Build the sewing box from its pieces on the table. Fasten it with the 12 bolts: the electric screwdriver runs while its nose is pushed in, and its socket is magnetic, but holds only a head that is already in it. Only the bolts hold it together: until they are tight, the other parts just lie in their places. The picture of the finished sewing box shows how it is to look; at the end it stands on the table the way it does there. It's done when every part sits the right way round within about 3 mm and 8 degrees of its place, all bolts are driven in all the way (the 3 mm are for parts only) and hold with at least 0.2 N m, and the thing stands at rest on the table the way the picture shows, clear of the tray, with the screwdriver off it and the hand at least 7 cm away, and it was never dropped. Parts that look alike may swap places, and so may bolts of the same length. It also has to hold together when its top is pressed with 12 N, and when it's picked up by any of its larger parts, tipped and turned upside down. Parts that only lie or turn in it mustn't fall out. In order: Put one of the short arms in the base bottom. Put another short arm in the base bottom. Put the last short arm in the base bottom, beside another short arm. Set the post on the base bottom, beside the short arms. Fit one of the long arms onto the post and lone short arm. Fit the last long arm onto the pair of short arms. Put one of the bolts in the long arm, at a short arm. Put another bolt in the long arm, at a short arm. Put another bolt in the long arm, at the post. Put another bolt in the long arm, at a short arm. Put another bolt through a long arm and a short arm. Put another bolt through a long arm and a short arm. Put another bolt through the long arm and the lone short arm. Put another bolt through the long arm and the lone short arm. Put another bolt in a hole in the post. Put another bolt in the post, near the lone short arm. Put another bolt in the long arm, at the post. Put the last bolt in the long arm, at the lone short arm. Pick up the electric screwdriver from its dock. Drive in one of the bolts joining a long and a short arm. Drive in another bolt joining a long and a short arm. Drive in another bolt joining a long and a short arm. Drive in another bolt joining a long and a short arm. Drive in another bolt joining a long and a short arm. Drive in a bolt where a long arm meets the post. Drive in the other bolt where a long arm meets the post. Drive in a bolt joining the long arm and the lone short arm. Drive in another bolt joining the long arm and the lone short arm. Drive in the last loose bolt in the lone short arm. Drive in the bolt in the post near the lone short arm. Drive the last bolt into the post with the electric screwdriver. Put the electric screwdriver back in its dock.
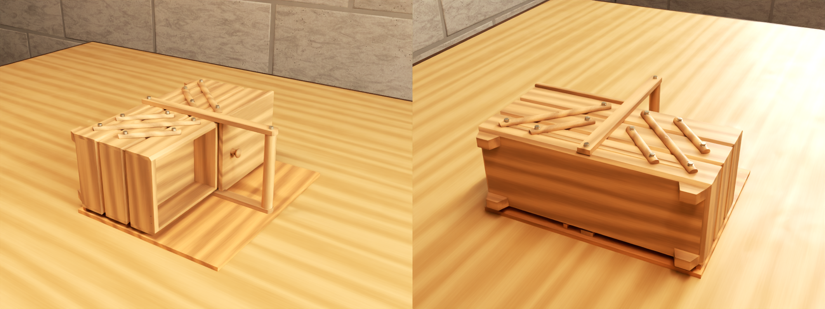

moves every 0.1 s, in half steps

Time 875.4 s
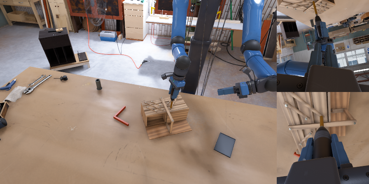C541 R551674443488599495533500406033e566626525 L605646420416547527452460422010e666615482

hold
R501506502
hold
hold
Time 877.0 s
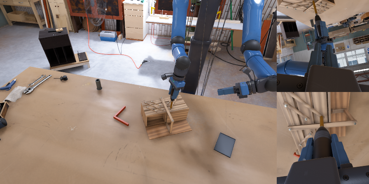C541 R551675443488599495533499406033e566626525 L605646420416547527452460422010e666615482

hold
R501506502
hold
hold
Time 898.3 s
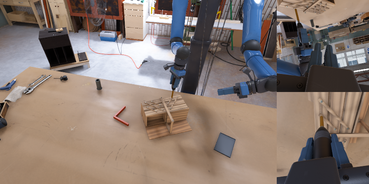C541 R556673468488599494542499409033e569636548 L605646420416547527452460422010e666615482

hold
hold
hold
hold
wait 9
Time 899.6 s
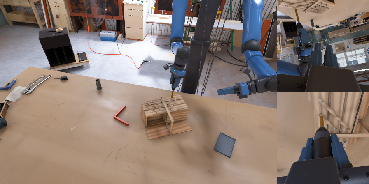C541 R556673468489599494542499409033e569636548 L605646420416547527452460422010e666615482

hold
R500504500
hold
R499506498
hold
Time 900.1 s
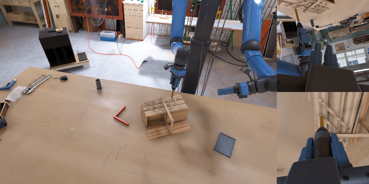C541 R556673468488599494542500409033e569636548 L605646420416547527452460422010e666615482

hold
hold
hold
R500506500
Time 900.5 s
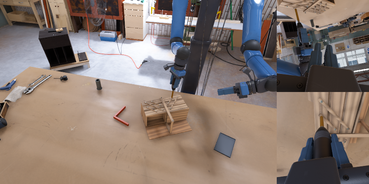C541 R556673468488599494542500409033e569636548 L605646420416547527452460422010e666615482

hold
R499506498
R499506498
hold
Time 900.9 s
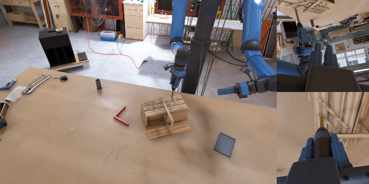C541 R556674468488599494542500409033e569636548 L605646420416547527452460422010e666615482

R500506500
hold
hold
R499506498
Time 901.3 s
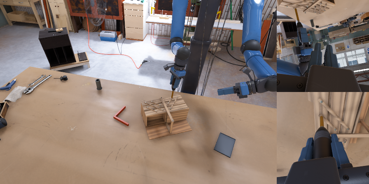C541 R556674468488599494542500409033e569636548 L605646420416547527452460422010e666615482

hold
hold
hold
R499506498
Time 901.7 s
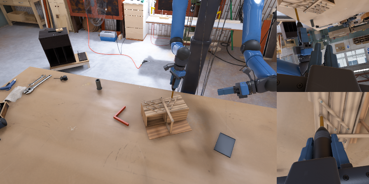C541 R556674468488599494542500409033e569636548 L605646420416547527452460422010e666615482

R499508498
hold
R500506500
hold
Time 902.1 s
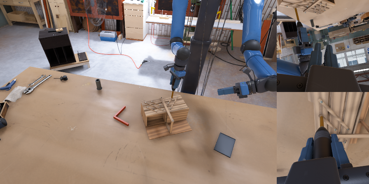C541 R556674468488599494542500409033e569636548 L605646420416547527452460422010e666615482

hold
hold
hold
hold
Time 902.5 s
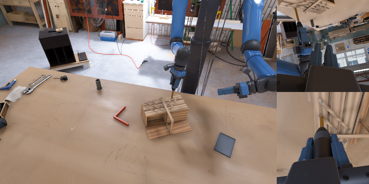C541 R556674468488599494542500409033e569636548 L605646420416547527452460422010e666615482

R500506500
hold
hold
hold
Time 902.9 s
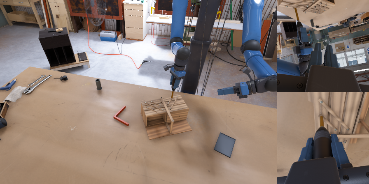C541 R556674468488599494542500409033e569636548 L605646420416547527452460422010e666615482

hold
hold
hold
R500506500
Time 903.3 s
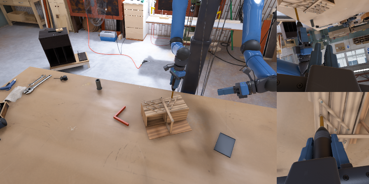C541 R556675468488599494542500409033e569636548 L605646420416547527452460422010e666615482

hold
hold
hold
hold
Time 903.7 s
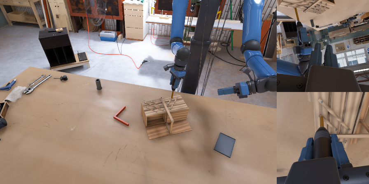C541 R556675468488599494542500409033e569636549 L605646420416547527452460422010e666615482

hold
hold
hold
hold
